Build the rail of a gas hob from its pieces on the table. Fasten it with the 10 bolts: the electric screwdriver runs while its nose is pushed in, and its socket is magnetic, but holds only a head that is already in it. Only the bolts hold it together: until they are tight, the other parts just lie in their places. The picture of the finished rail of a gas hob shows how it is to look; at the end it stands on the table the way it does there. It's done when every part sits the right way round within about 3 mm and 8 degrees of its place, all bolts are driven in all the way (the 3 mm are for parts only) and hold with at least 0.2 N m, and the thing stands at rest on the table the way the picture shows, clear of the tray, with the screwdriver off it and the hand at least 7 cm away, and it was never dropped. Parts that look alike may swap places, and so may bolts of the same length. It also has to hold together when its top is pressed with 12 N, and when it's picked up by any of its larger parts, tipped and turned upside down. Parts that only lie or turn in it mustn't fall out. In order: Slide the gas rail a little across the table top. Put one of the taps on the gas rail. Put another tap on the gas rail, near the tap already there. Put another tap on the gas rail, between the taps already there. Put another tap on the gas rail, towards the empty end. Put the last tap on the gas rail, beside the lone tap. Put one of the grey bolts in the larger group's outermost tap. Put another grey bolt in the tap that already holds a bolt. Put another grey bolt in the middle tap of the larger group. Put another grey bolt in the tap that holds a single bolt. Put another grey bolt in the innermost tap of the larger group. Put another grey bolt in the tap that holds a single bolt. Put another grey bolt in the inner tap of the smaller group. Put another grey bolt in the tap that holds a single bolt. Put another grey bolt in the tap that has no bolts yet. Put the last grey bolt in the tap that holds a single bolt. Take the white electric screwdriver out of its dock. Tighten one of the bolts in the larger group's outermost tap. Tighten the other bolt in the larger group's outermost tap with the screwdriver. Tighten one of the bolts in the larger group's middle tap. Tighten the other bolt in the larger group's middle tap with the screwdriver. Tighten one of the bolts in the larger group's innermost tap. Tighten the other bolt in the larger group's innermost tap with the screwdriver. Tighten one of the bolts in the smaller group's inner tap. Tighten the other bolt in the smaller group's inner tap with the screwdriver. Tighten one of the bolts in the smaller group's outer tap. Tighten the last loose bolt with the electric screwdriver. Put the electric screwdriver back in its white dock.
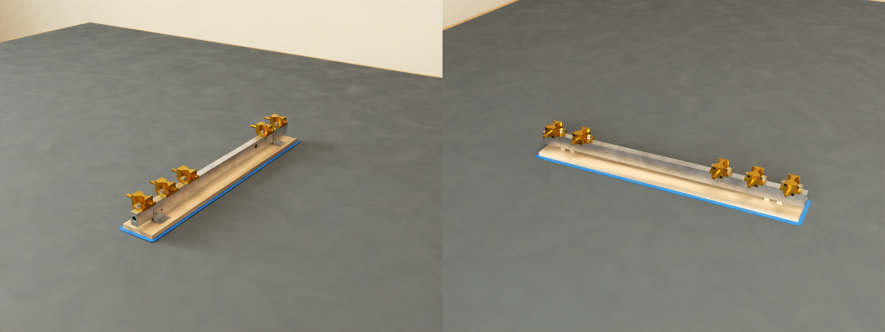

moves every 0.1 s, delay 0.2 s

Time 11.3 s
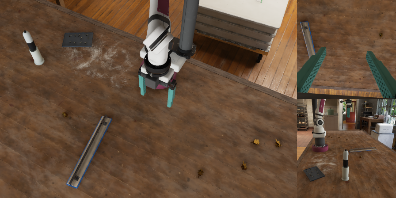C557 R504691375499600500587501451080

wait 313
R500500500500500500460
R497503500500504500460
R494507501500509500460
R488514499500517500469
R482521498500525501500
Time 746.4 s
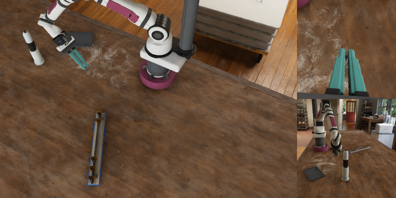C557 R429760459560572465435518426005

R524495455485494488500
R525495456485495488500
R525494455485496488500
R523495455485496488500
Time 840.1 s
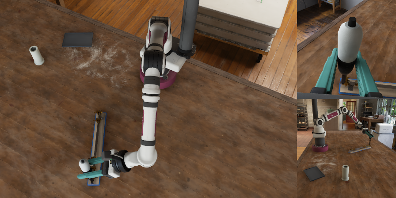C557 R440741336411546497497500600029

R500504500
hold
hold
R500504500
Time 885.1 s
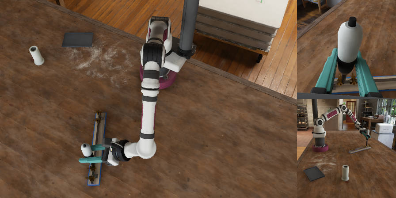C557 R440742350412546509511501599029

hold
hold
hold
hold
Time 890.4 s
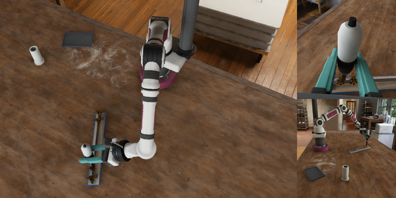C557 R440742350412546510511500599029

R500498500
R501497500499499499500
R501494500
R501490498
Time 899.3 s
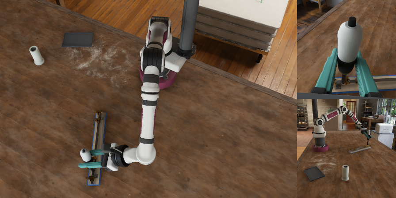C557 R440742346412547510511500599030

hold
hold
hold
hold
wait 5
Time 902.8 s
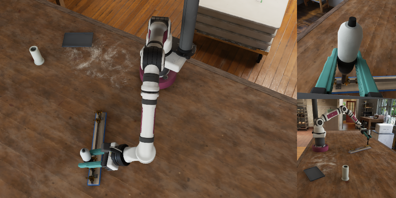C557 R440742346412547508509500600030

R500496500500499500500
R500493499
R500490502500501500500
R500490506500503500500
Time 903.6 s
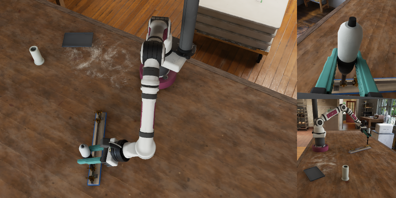C557 R440737349413547511512501599030

R499498514500507500500
R500498510500505500500
R500498505
R499499502
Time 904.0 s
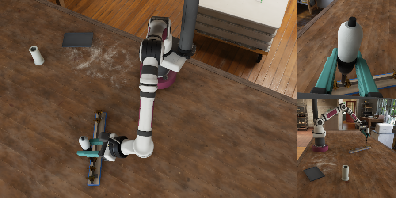C557 R439736356414547520524501597030

hold
hold
hold
hold
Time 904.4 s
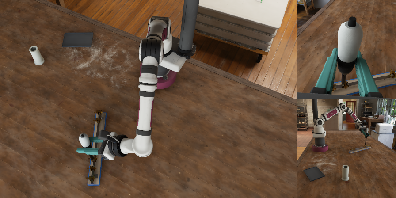C557 R439736357414547521525501597030

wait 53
R501500500
R501501500
R502503499
R502505498
R502506499
R502505500
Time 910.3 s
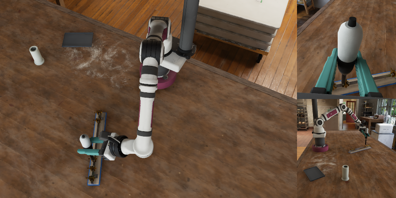C557 R440737356414547522525501597030

R501504500
R500502501
R500501501
R500501500
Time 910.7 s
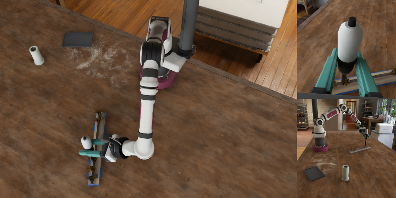C557 R440739356414547521525501597030

R500502500
R500503500
R500504500
R500504500
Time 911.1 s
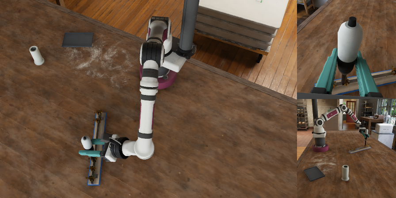C557 R440740356414547522525501597030

R500504500
R500503500
hold
R500503500
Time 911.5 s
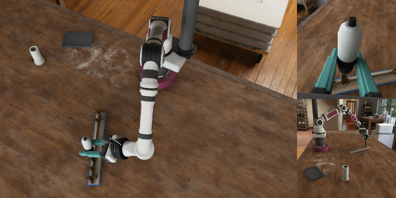C557 R440741356414547521525501597030

R501503500
hold
R500503500
hold
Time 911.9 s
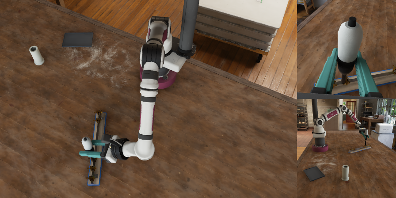C557 R440741356414546521525501597030

R500503500
hold
hold
hold
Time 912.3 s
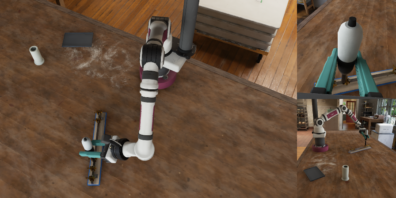C557 R440741356414547522525501597030

hold
hold
hold
hold
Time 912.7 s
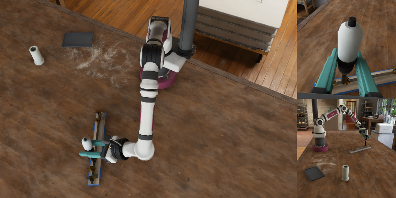C557 R440741356414547522525501597030

hold
hold
R500503500
hold
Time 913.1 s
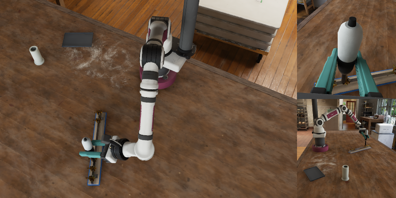C557 R440741356414547522525501597030

R501503500
hold
R501504501
hold
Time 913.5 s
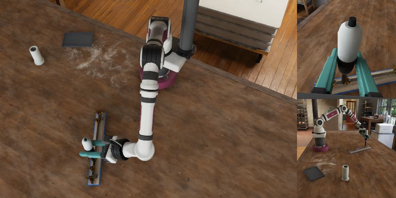C557 R440742356414546522525501597030

hold
hold
hold
R500503500
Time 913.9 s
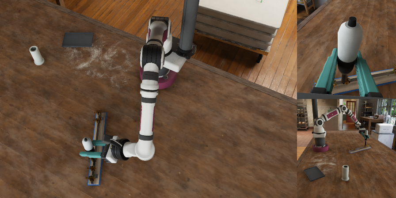C557 R440742356414546521525501597030

hold
hold
hold
hold
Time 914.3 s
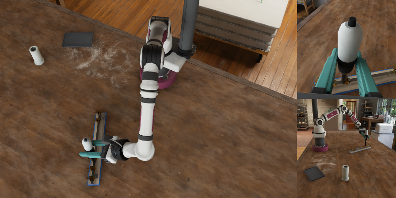C557 R440742356414546521525501597030

R501503501
hold
hold
hold
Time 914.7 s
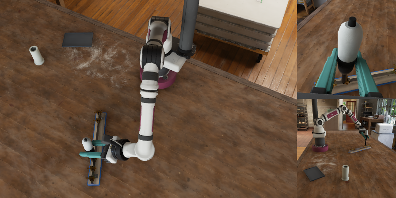C557 R440742356414546521525501597030

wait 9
R500502500
R500501500500499499500
R500500500500497499500
R500499499500497499500
R500498499
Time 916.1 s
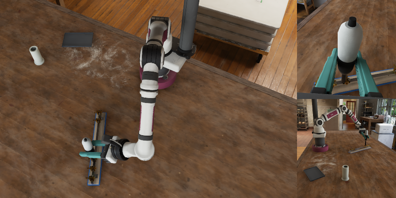C557 R440742356414547519522501597030

R500496499
R500491500
R500488502
R498489507500502500500
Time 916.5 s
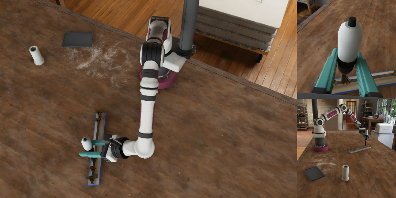C557 R440740356414547519521500598030

R498492511500503501500
R498495510500502500500
R498497507500502500500
R499498504
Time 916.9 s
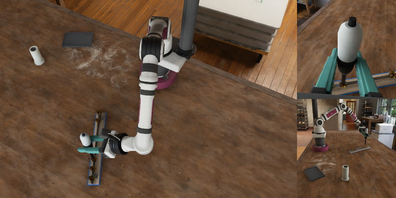C557 R439736359414547520523501597030

hold
hold
hold
hold
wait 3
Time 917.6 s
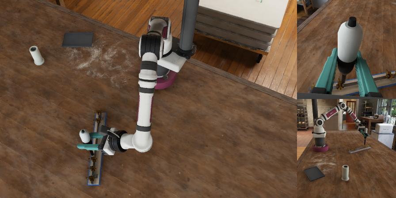C557 R439736360415547522525501597030

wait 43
R501500500
R501501500
R502503500
R503505501
R503506501
R502505500
R501503500
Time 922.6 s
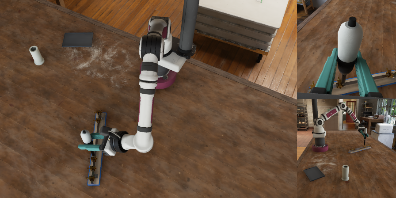C557 R440738361414547522525501597030

R500502499
R500502498
hold
R500501500
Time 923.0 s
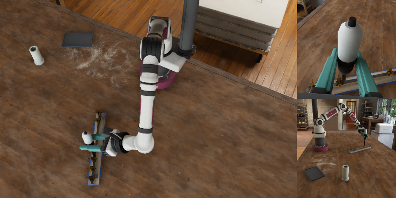C557 R440740360415547522525501597030

R500502500
R500502500
R500503500
R500503499
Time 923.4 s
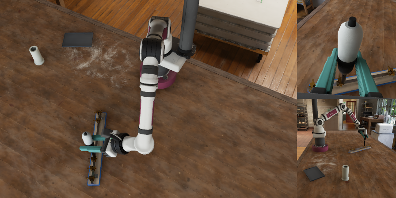C557 R440740360414547522525501597030

R500503499
R500504500
hold
hold
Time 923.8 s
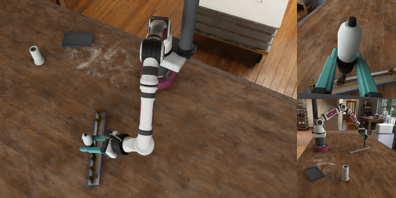C557 R440740360414547522525501597030

R500504500
hold
R500503500
hold
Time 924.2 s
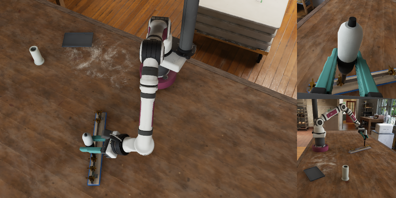C557 R440741360414547522525501597030

R500503500
hold
hold
hold
